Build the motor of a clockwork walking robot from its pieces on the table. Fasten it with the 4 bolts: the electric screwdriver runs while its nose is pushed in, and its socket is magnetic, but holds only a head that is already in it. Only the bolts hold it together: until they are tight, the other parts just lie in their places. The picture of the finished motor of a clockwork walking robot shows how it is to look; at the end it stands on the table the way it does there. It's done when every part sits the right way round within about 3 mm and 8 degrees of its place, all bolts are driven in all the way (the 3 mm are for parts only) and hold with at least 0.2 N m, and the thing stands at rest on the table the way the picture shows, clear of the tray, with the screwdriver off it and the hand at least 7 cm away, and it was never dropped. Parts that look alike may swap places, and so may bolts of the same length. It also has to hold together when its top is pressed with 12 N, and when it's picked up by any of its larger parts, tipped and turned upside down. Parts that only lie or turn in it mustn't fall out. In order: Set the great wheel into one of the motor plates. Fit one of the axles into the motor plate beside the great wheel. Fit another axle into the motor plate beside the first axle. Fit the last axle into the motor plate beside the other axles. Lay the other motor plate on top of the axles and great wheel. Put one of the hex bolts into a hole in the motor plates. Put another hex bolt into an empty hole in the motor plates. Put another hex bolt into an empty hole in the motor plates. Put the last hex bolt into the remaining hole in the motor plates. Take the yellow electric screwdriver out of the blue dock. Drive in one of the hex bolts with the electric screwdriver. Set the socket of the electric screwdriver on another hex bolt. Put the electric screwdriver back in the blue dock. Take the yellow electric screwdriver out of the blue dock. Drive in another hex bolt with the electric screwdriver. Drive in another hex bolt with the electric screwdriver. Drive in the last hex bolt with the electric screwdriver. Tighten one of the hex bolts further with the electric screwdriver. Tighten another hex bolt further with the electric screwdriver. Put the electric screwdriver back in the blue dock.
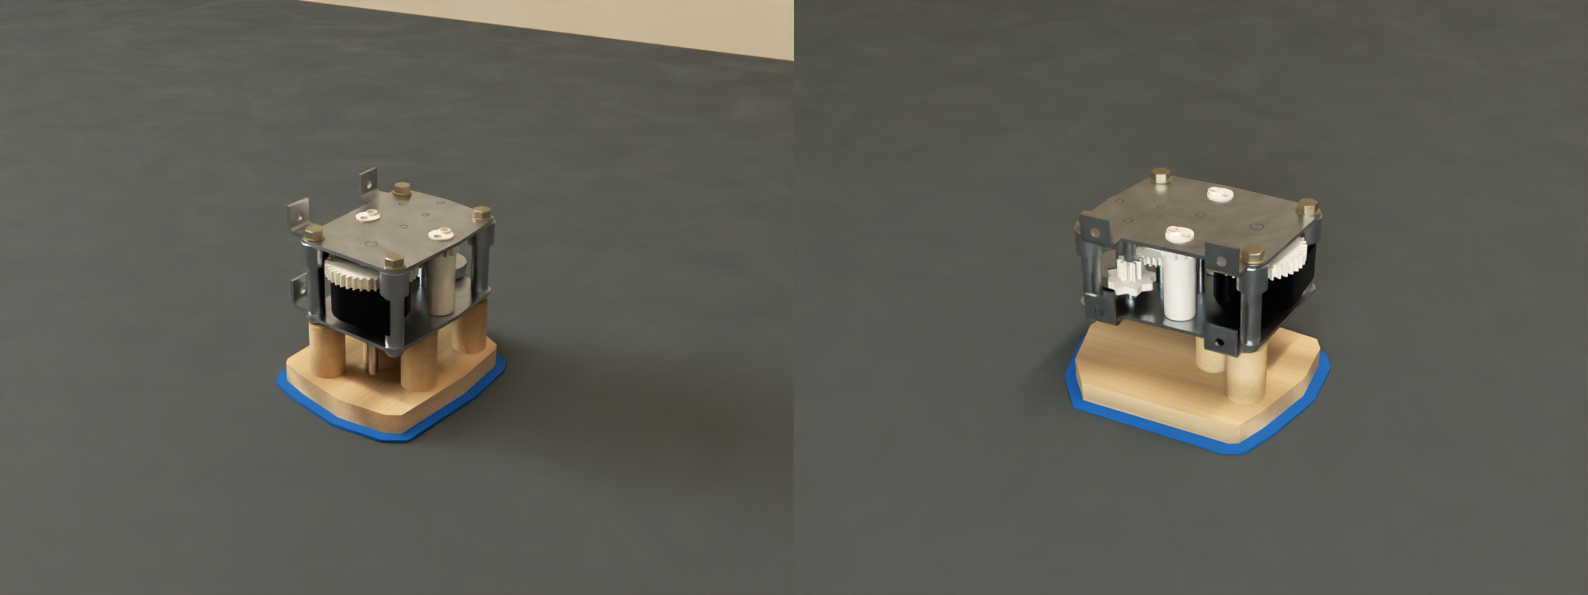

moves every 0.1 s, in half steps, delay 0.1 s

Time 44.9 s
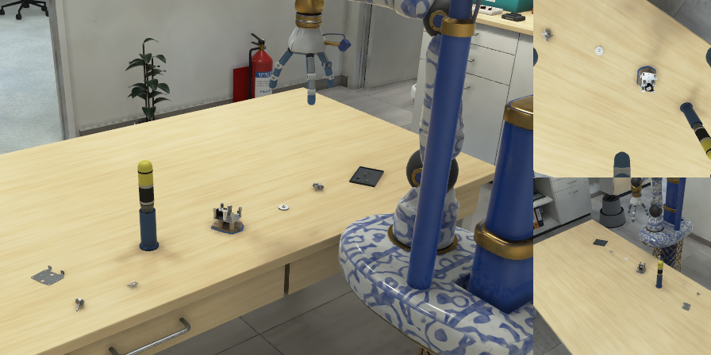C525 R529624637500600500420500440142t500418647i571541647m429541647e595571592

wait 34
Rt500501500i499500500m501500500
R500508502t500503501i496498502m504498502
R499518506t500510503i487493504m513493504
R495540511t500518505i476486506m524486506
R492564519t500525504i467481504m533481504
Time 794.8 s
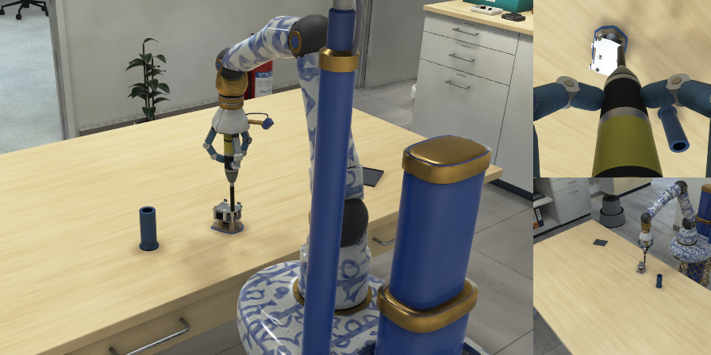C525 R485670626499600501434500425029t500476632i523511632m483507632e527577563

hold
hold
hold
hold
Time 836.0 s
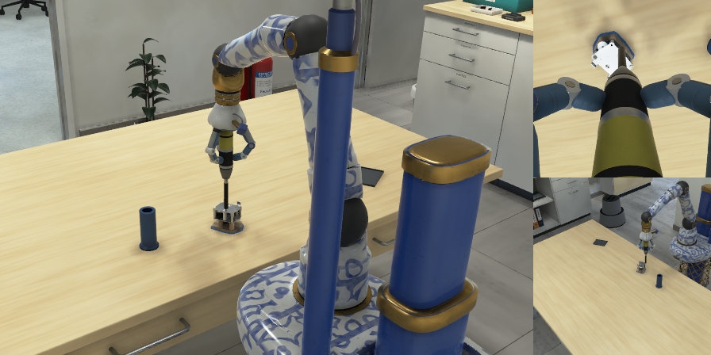C525 R482668627498600502400498509029t500477632i523511632m483508632e525577561

Rt501517488
Rt501517488
Rt501517488
Rt501517488
Rt501517488
Rt501517488
Rt501517488
Rt501517488
Rt501517488
Rt501517488
Rt501517488
Rt501517488
Rt501517488
Rt501517488
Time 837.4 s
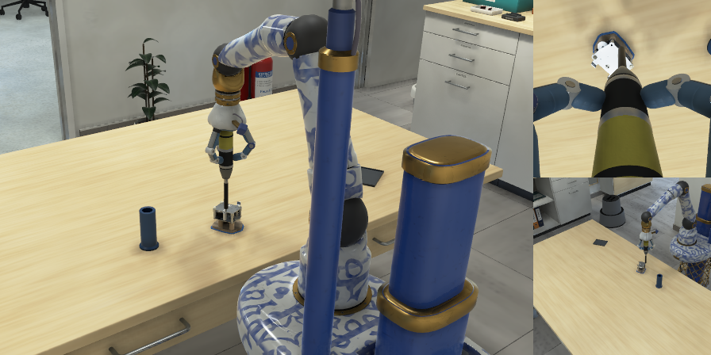C525 R482668627498600502400498509029t500477632i523511632m483508632e525577561

Rt501517488
Rt501517488
Rt501517488
Rt501517488
Rt501517488
Rt501517488
Rt501517488
Rt501517488
Rt501517488
Rt501517488
Rt501517488
Rt501517488
Rt501517488
Rt501517488
Rt501517488
Rt501517488
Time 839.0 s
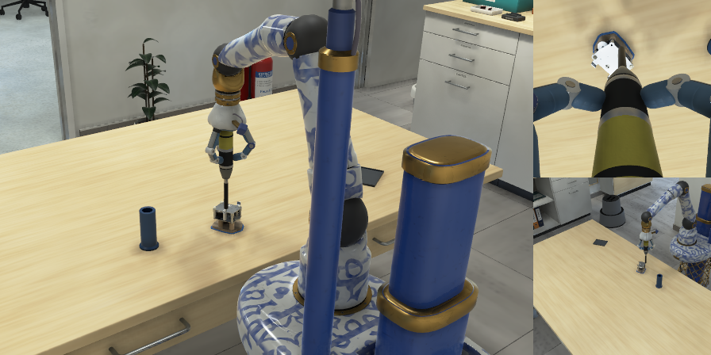C525 R482668627498600502400498509029t500477632i523511632m483508632e525577561

Rt501517488
Rt501517488
Rt501517488
Rt501517488
Rt501517488
Rt501517488
Rt501517488
Rt501517488
Rt501517488
Rt501517488
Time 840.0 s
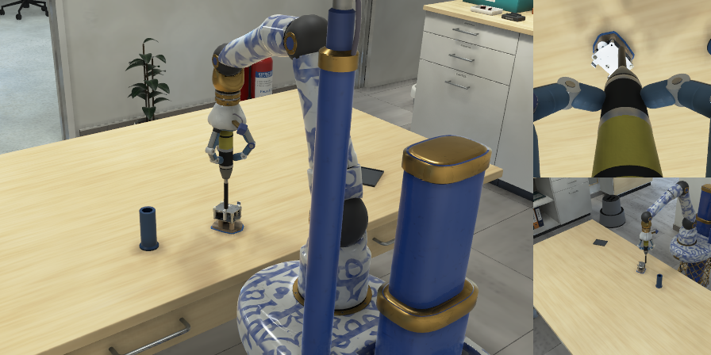C525 R482668627498600502400498509029t500477632i523511632m483508632e525577561

Rt501517488
Rt501517488
Rt501517488
Rt501517488
Rt501517488
Rt501517488
Rt501517488
Rt501517488
Rt501517488
Rt501517488
Rt501517488
Rt501517488
Rt501517488
Rt501517488
Rt501517488
Rt501517488
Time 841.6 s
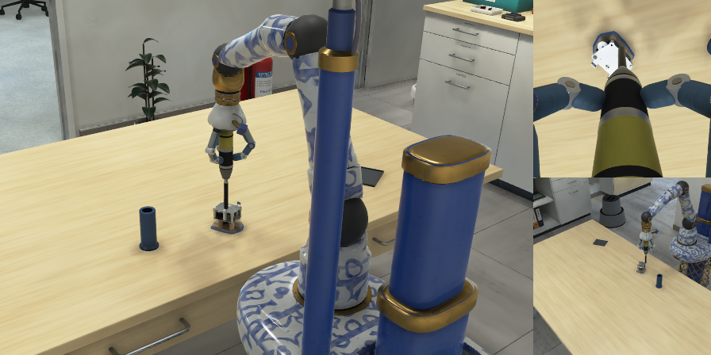C525 R482668627498600502400498509029t500477632i523511632m483508632e525577561

Rt501517488
Rt501517488
Rt501517488
Rt501517488
Rt501517488
Rt501517488
Rt501517488
Rt501517488
Rt501517488
Rt501517488
Rt501517488
Rt501517488
Rt501517488
Rt501517488
Rt501517488
Rt501517488
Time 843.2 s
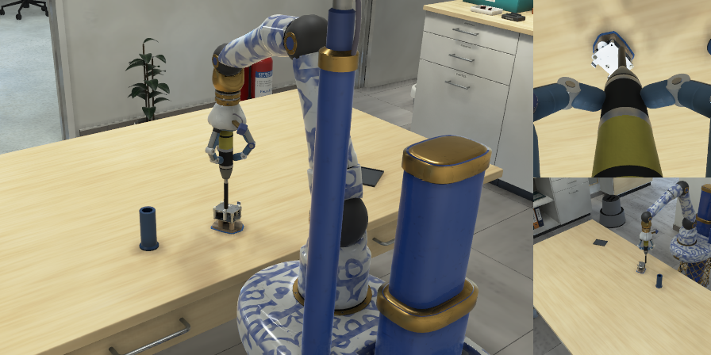C525 R482668627498600502400498509029t500477632i523511632m483508632e525577561

Rt501517488
Rt501517488
Rt501517488
R500488500t501517488
R500476498t501517488
R500458498503500503500t501517488
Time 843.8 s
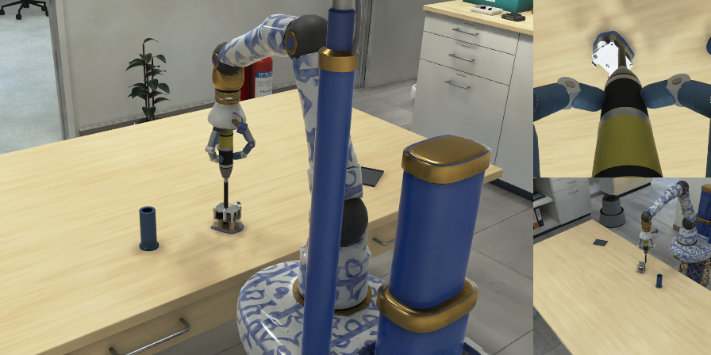C525 R482666627498600502400498509029t500477632i523511632m483508632e525577561

R500440498507500504500t501517488
R500436498515500507500t501517488
R499444496522500513500t501517488
R499452494526500514500t501517488
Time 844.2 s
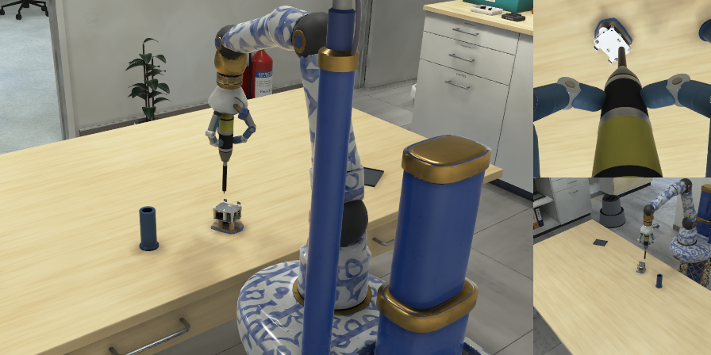C525 R482655627493599510401492509029t500477632i523511632m483508632e528575555

R499456494526500514500t501517488
R499458494528500514500t501517488
R501458494528500514500t501517488
R502458492526500514500t501517488
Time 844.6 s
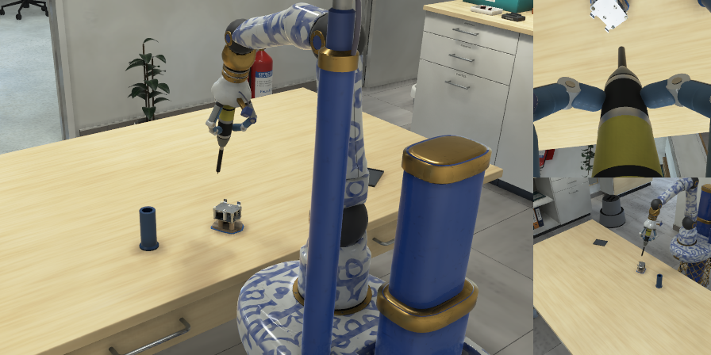C525 R482646626483594530402480506029t500477632i523511632m483508632e536571542

R499460494526500514500t501517488
R499462494524500513500t501517488m514492489
R501466496522500511500t501517488
R501474496517500508500t501517488
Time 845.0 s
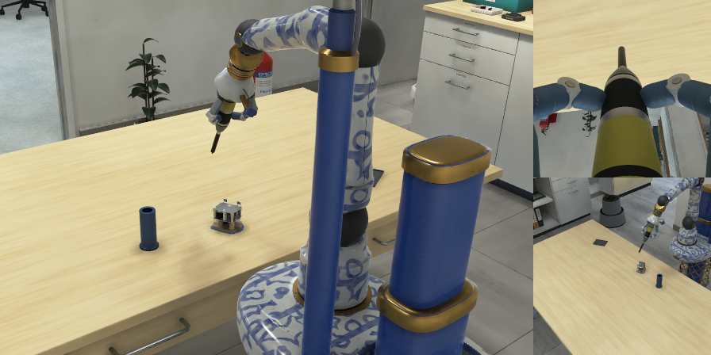C525 R481638625473584547405469501029t500477632i523511632m483508632e542571531

R500484498509500506500t501517488i479486483
R500490500503500503500t501517488
Ri479486484
Rt501517488
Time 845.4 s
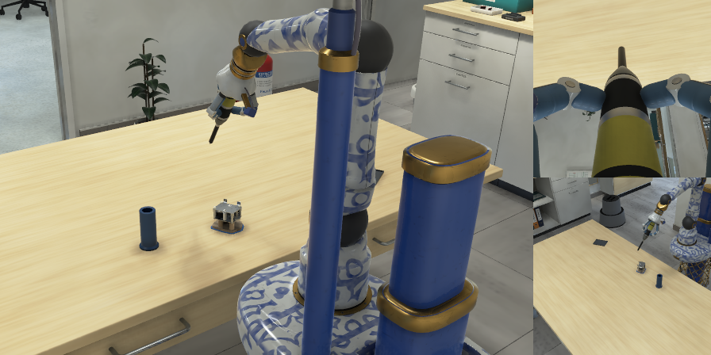C525 R481635625471580552406466499029t500477632i523511632m483508632e545571526

R500498498500500500500t501517488
Rt501517488
Rt501517488
Rt501517488
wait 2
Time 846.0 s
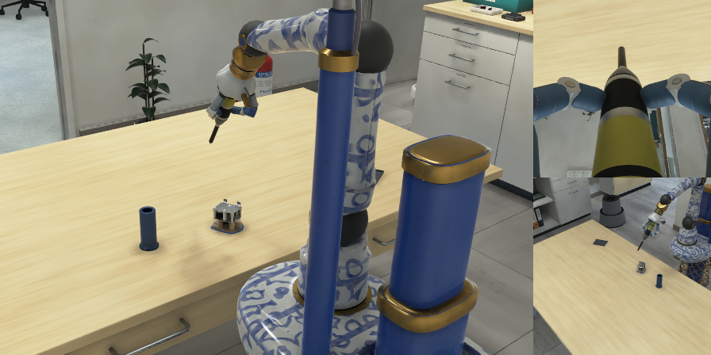C525 R481635625471580552406466499029t500477632i523511632m483508632e545571526

hold
hold
hold
hold
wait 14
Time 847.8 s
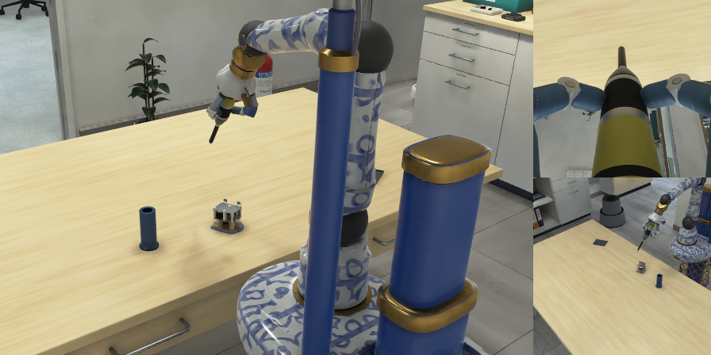C525 R481635625471580552406466499029t500477632i523511632m483508632e545571526

hold
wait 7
Rt501517489
Rt501517489
Ri479486483
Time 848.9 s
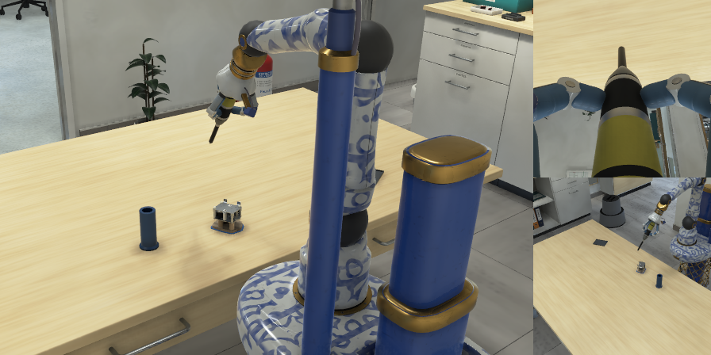C525 R481635625471580552406466499029t500477632i523511632m483508632e545571526

hold
hold
hold
hold
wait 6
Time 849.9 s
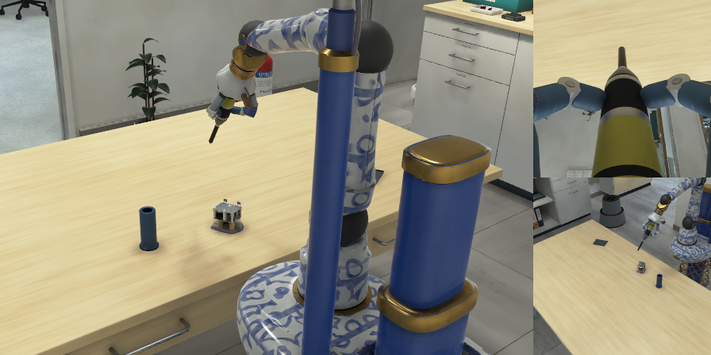C525 R481635625471580552406466499029t500477632i523511632m483508632e545571526

hold
hold
hold
hold
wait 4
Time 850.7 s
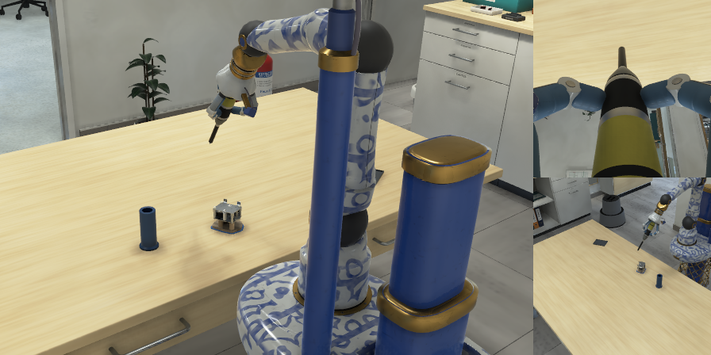C525 R481635625471580552406466499029t500477632i523511632m483508632e545571526

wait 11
Ri479486484
hold
hold
hold
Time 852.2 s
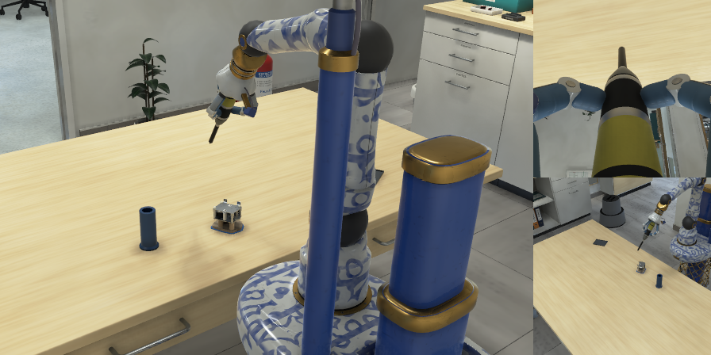C525 R481635625471580552406466499029t500477632i523511632m483508632e545571526

hold
hold
hold
hold
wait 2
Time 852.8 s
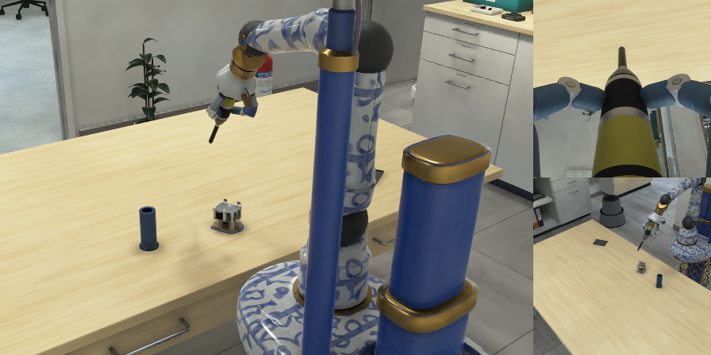C525 R481635625471580552406466499029t500477632i523511632m483508632e545571526

hold
hold
hold
hold
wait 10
